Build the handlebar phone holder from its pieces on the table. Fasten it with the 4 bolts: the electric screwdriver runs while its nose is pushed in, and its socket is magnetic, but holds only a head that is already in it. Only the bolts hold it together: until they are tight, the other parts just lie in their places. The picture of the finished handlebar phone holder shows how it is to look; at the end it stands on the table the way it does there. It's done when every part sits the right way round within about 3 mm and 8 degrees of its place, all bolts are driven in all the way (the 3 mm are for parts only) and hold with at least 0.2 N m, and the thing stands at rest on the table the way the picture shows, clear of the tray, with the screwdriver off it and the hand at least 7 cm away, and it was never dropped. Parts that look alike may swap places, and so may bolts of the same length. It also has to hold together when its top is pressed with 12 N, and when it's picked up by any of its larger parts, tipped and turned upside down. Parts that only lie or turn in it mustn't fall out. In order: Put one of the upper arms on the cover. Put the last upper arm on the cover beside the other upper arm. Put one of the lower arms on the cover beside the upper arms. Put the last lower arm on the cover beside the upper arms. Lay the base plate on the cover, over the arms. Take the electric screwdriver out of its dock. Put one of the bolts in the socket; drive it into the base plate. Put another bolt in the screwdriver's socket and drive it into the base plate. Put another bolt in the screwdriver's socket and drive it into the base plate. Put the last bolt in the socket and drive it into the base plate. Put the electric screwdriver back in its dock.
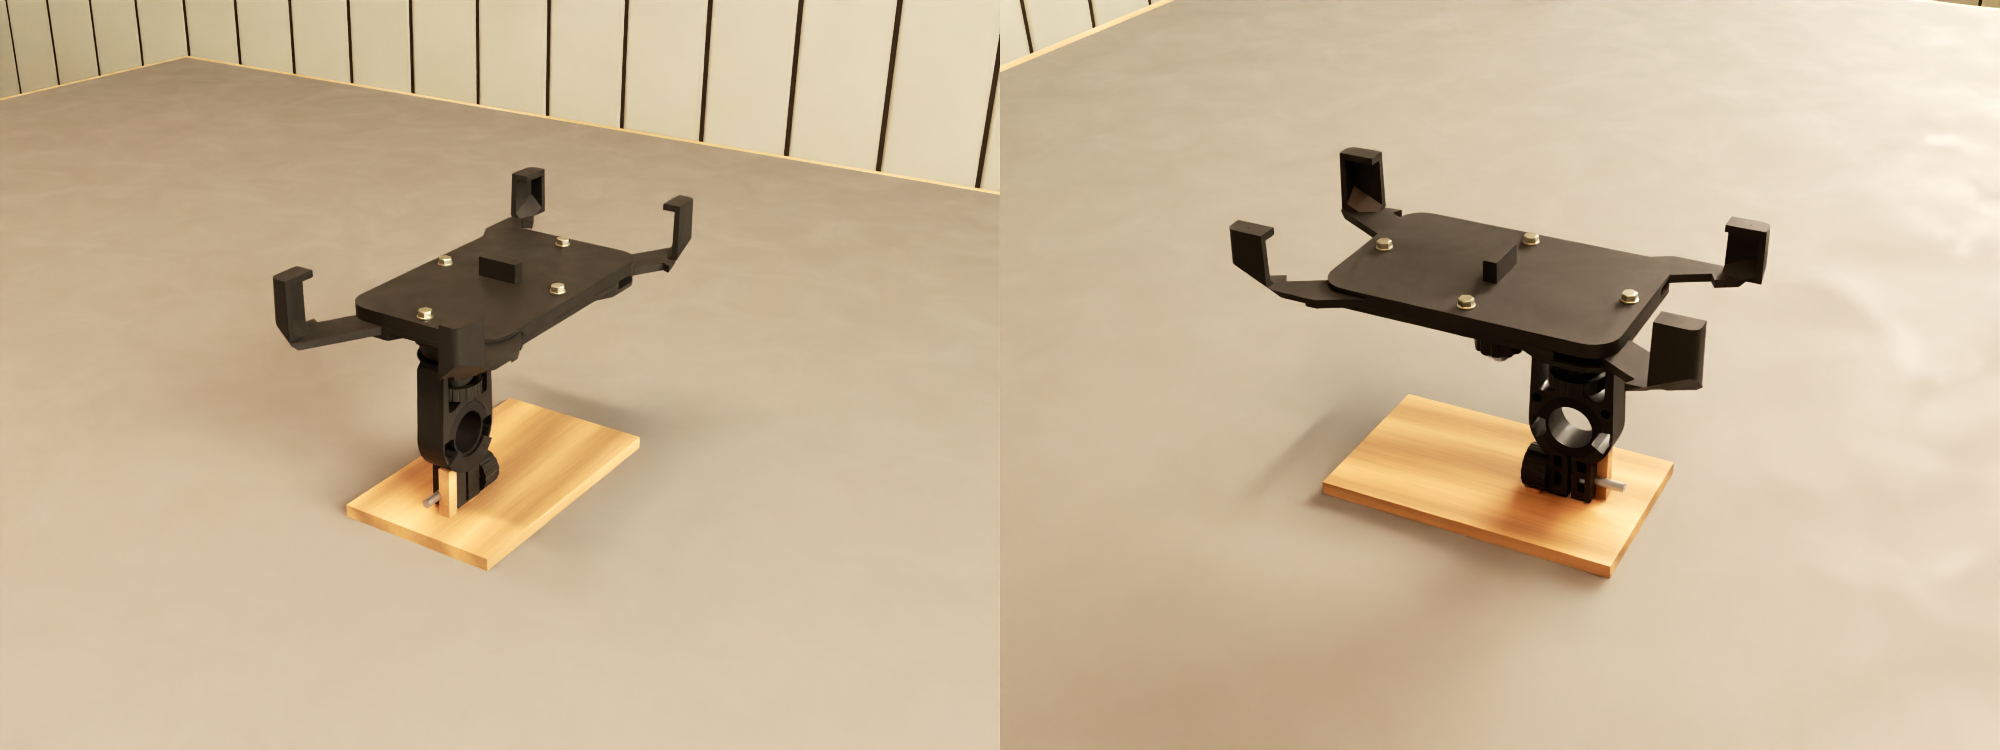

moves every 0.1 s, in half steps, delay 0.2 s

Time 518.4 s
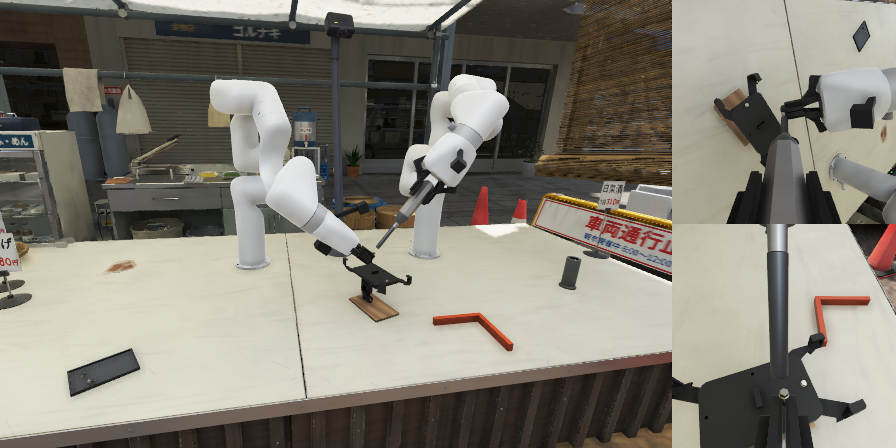C517 R517581447577562515519500402002e430482513 L549542453441580488420441506030e599483566

L508520497499500508500
L497512497
L494506498
L496504499
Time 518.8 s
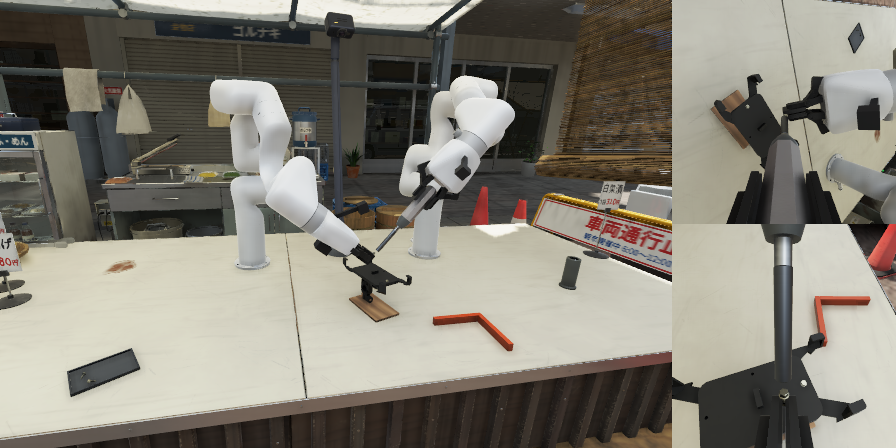C517 R517581447577562515519500402002e430482513 L550546453437577488423437506030e599483565

hold
L496500500
hold
L494498500
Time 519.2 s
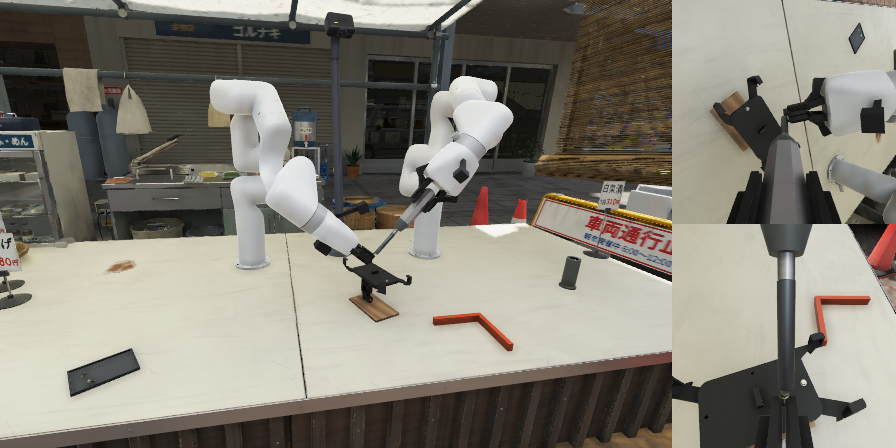C517 R517581446577562515519500402002e430482513 L550547452437577488423437506030e599483564

L494496500500500500500
L490494498501500496500
L484488496506494490500
L478484496512486485500
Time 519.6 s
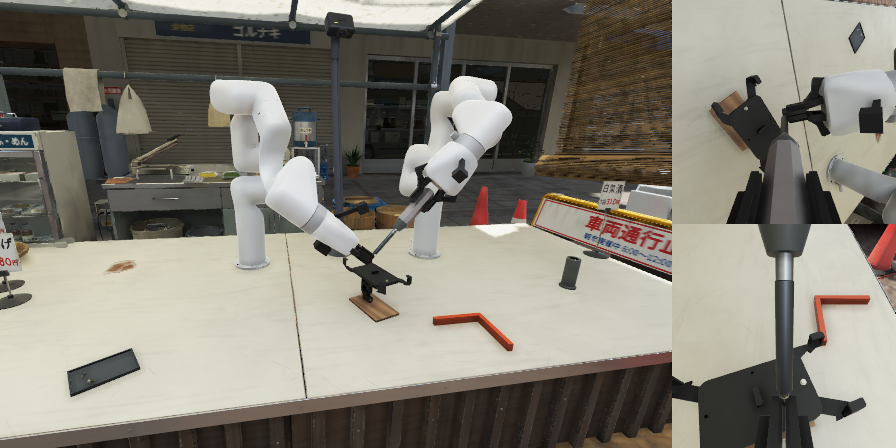C517 R517581446577562515519500402002e430482513 L548546452437577488422437506030e598482564

L475484497515480484500
L478486496516478487500
L481486495517474490500
L483488495518472492500
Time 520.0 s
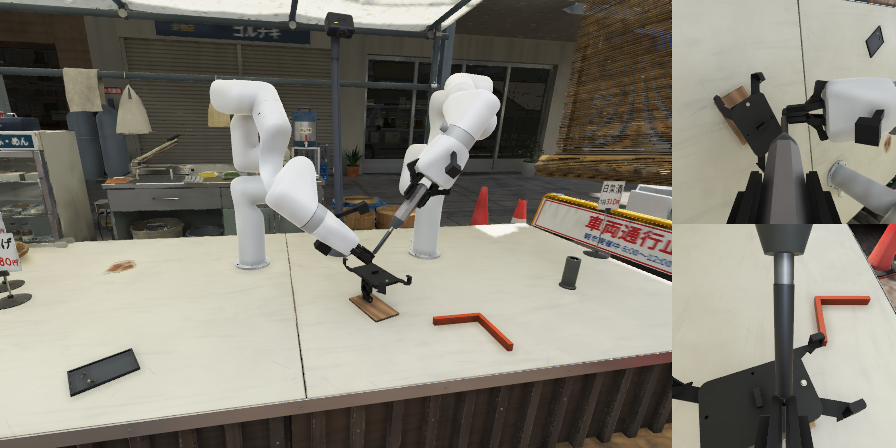C517 R517581447577562515519500402002e430482513 L544543452447584490416447492030e595482562

L488492497519470495500
L492496499516470498500
L496498500508482501500
hold
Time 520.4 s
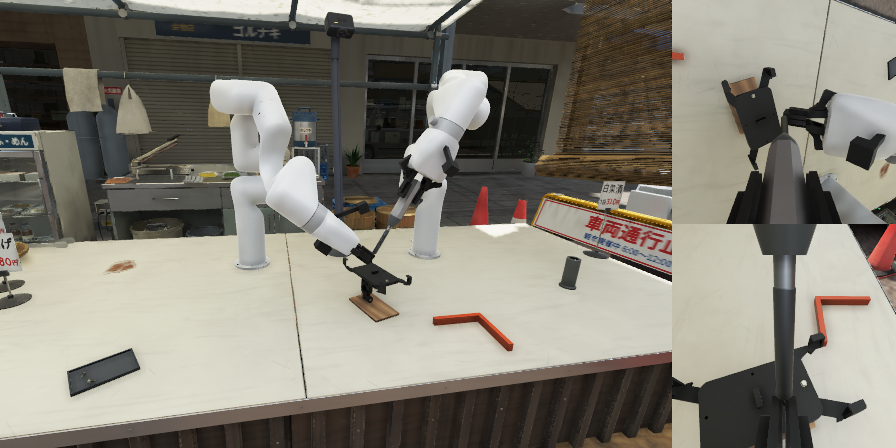C517 R517581447577562515519500402002e430482513 L541541451455589492417455467030e592481560

hold
L498498499500500500500
hold
hold
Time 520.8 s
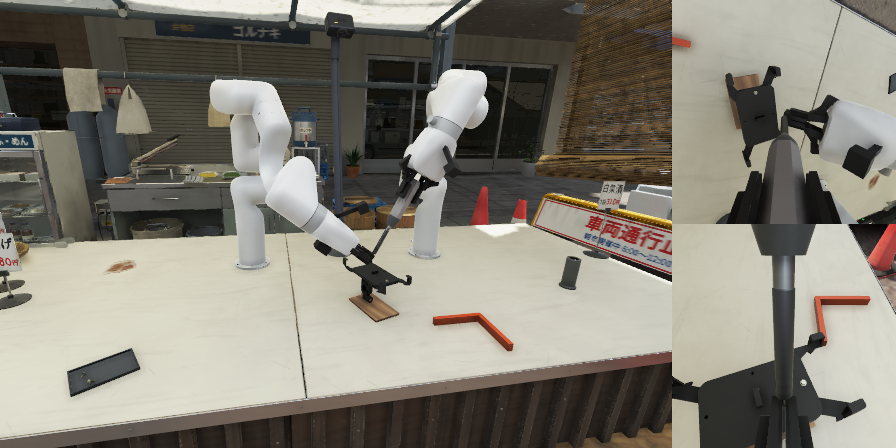C517 R517581446577562515519500402002e430482513 L541541451456589491419456462030e592481560

hold
R502500501500500500514
R502500501500500500503
hold
hold
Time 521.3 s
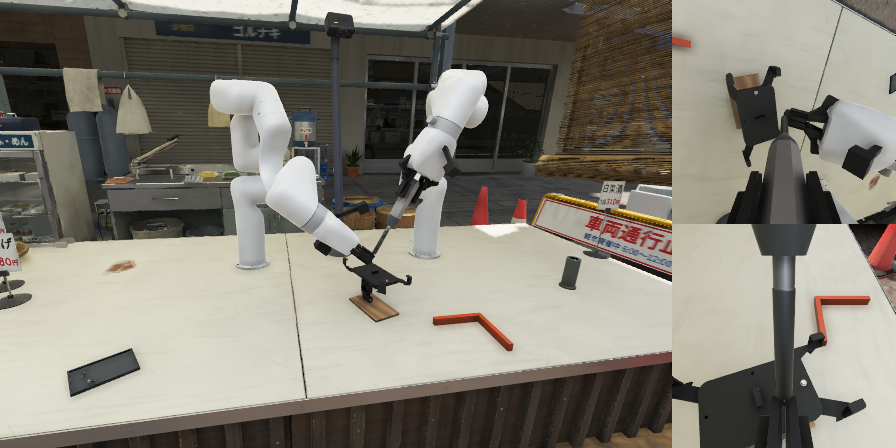C517 R517581447577562515519500402010e430482513 L540542451456589492419456462030e592481560

hold
hold
hold
hold
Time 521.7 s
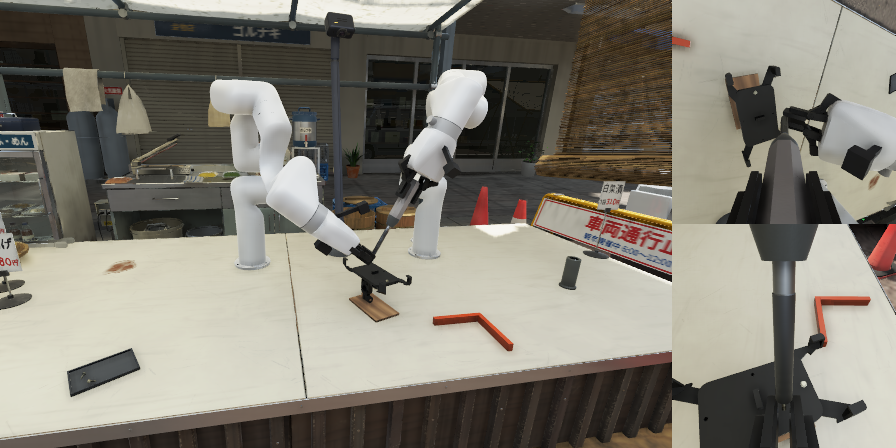C517 R517581447577562515519500402008e430482513 L540542451455589492419456462030e592481560

hold
hold
hold
hold
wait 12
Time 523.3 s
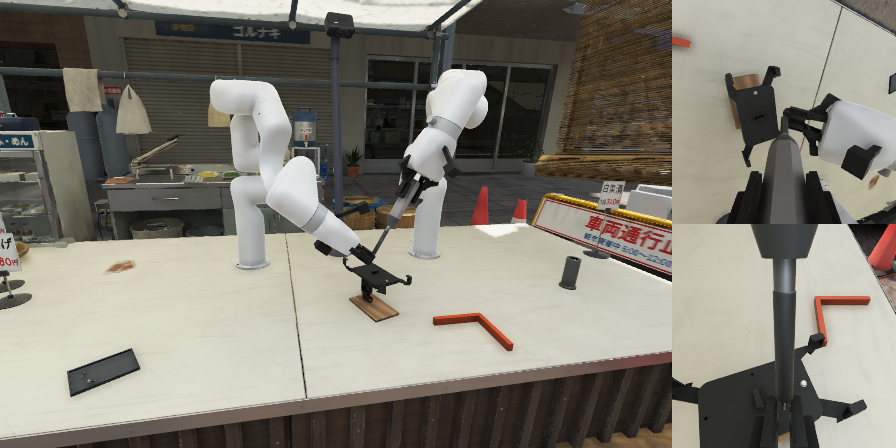C517 R517581447577562515519500402008e430482513 L540541451455589492419456462030e592481560

hold
hold
hold
hold
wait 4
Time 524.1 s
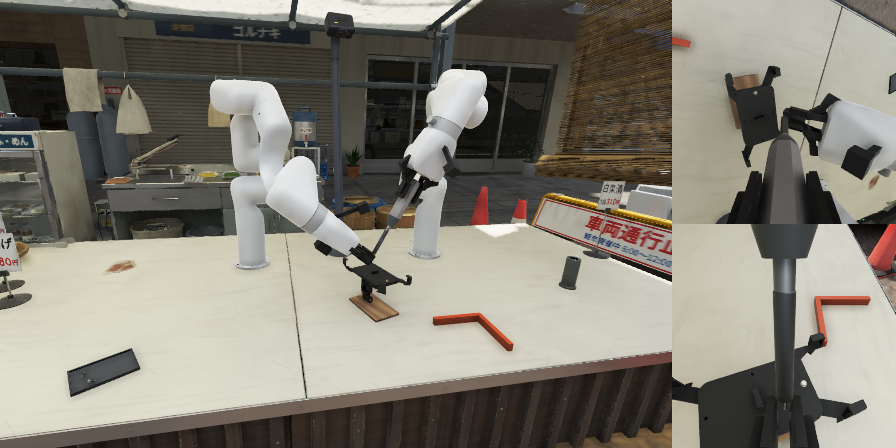C517 R517581447577562515519500402008e430482513 L540541451455589492419456462030e592481560

hold
hold
hold
hold
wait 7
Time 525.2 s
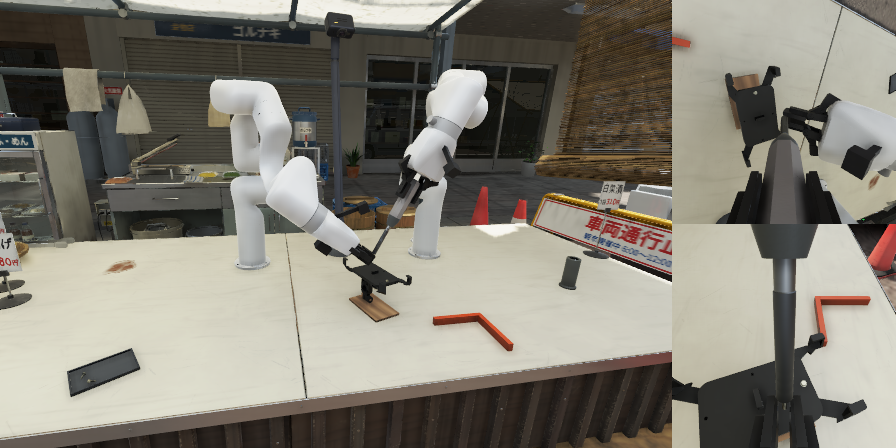C517 R517581447577562515519500402008e430482513 L540541451455589492419456462030e592481560

R498498499 L502498501
R496496499 L504498501
R492492499 L504496501
R488488497 L503494503503496499500
R484484498 L499492508505492498500
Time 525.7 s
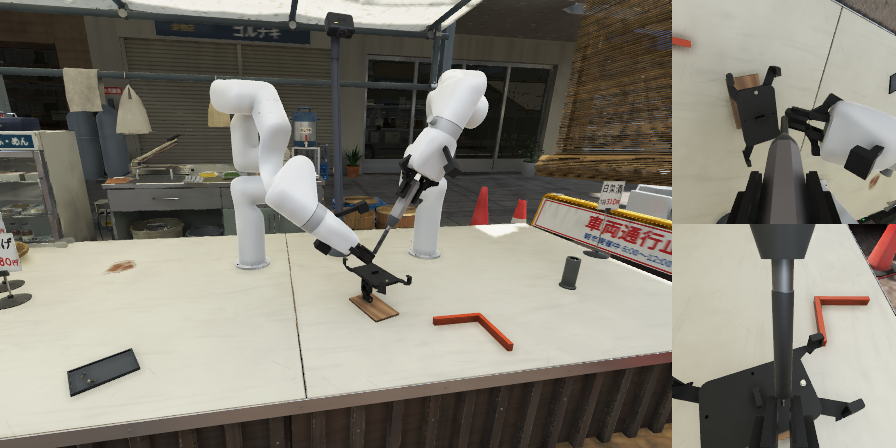C517 R516580446577562515519500402008e430482514 L541541451455589492419456462030e592481560

R479484498501500498500 L491492512507486492500
R477486504500500494492 L483496517511480489500
R475494509502500490500 L472498523514472486500
R476504518503500488500 L464500525516466482500
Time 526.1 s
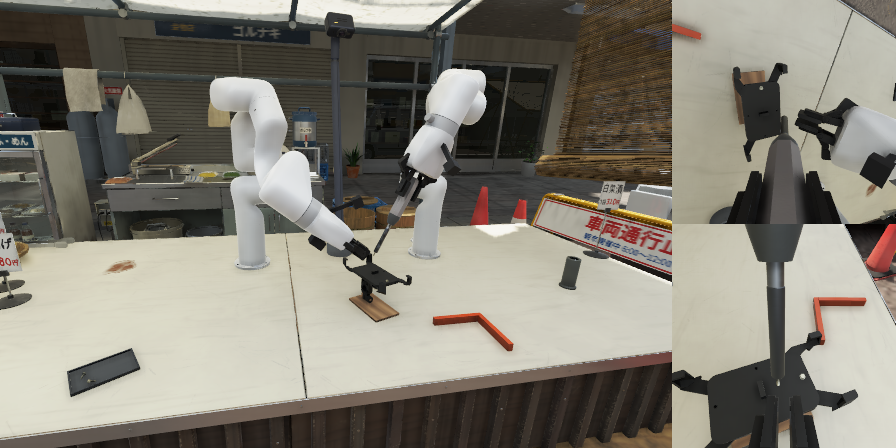C517 R512577446578560514518500402008e429482517 L539540453461592492421462451030e592481561

R477514525504500484500 L455500527516464481500
R480522529503500482500 L455500527514462480500
R485524526502500484500 L455500527514460480500
R491524522503500486500 L452498528513460479500
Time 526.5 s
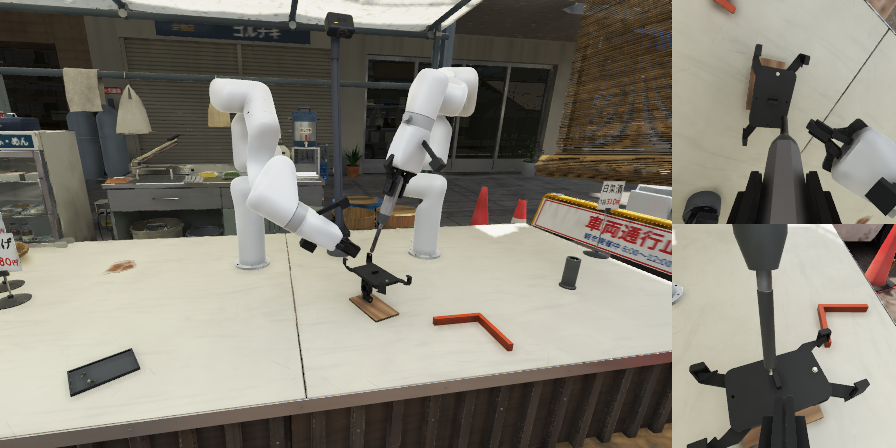C517 R507579451584551515518500402000e428481519 L531541459476597495433479429030e589481560

R500522517502500490500 L455502527511462478500
R506522513502500494500 L458502524507464481500
R513518510501498496500 L463504522507468483500
R517516505 L474510518505476487500
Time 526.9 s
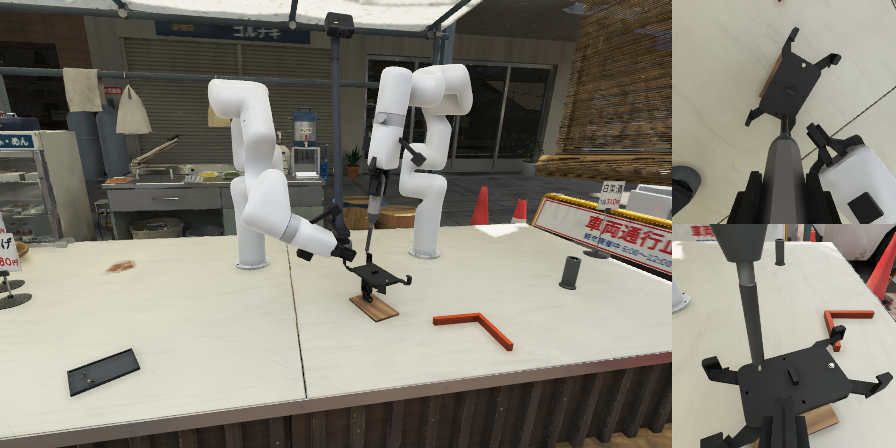C517 R507584455588545516518500402000e428482515 L521541465492600498454494411030e584481556

R520518504 L480514512504484491500
R520518504 L488520508502490494500
R518516503 L497520503
R517514505 L497520503
